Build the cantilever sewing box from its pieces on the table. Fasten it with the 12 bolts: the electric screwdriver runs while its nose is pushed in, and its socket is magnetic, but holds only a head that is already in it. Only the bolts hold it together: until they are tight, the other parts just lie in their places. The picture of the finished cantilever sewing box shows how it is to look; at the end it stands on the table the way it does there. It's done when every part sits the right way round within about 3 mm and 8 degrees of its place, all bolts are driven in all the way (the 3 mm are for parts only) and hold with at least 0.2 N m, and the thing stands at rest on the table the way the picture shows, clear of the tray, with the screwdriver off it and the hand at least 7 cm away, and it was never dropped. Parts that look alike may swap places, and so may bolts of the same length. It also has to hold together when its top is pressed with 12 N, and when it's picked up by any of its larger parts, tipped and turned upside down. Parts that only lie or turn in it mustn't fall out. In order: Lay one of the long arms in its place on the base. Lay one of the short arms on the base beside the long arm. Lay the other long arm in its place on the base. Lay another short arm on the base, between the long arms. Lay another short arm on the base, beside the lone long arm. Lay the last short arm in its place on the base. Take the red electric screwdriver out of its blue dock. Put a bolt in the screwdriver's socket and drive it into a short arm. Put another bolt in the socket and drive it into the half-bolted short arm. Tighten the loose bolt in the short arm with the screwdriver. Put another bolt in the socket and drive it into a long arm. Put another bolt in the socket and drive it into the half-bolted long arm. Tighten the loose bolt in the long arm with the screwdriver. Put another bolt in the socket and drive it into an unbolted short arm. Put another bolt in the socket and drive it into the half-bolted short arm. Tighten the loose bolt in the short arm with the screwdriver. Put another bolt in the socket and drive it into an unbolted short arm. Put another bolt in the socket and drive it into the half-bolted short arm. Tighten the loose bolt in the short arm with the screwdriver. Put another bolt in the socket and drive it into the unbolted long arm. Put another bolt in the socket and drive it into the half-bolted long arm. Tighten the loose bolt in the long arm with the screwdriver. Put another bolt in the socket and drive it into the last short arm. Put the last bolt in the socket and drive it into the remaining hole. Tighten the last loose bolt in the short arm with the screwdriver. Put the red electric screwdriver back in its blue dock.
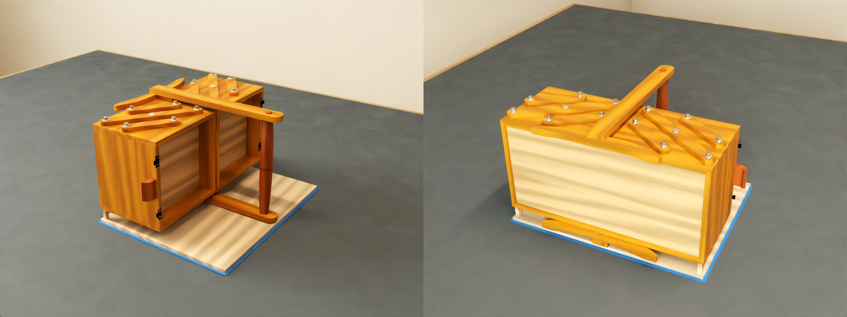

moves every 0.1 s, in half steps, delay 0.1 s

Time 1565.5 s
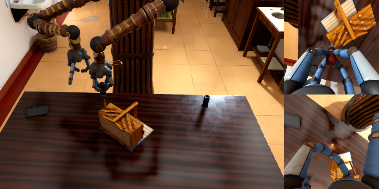C542 R402734570500600500597500477009t500486663i646500657m500514663r354500658e323678637 L445723517498600503587503451028t500523677i523500677m502476678r477498678e534608550

Lt501473482i462500473r537499474
Lt501473482
Lt501473482
Lt501473482
Lt501473482
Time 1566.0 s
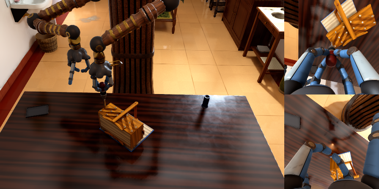C542 R402734570500600500597500477009t500486663i646500657m500514663r354500658e323678637 L445723517498600503587503451028t500523677i523500677m502476678r476499678e534608550

Lt501473482i462500473r537500474
Lt501473482m499542469
L503500503t501473482
L503496503t501473482
L503494503t501473482i462500473
